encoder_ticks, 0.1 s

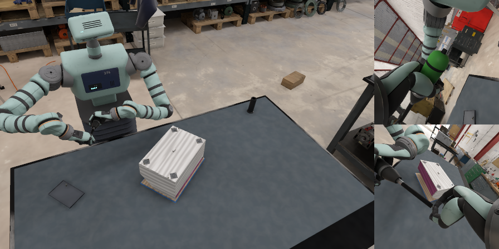R joints 69 63 -42 102 134 -90 13, 469 -151 296, -20 4 -98, 36 93 -3, 0, tips 15 35 90, 16 45 91, 6 38 52. L joints 43 20 -38 121 99 -67 -24, 318 -107 257, 5 -65 -76, 34 72 -60, 0, tips 12 -34 103, 17 -39 103, 4 -37 101. Torso joints 248. Base. Camera 1314 -112 1151, -64 34 -69, 42 90 5
2837,2765,1569,3204,3575,1022,2199,0,15,35,90,16,45,91,6,38,52,2534,2280,1620,3422,3179,1289,1772,0,12,-34,103,17,-39,103,4,-37,101,248,0,0,2048

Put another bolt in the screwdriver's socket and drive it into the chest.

2851,2760,1556,3197,3580,1007,2212,0,16,40,87,17,40,88,6,37,53,2535,2281,1620,3425,3177,1288,1776,0,18,-53,95,15,-20,92,4,-36,101,248,0,0,2048
